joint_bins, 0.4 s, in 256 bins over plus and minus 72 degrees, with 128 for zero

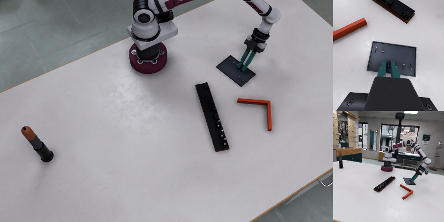R joints -63 62 72 -45 83 125, 263 326 20, 13 -48 -87, -96 -26 0, 12. Camera 888 -409 1184, -44 25 -86, 50 86 -1

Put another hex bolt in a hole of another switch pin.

128 129 128 128 128 128 39
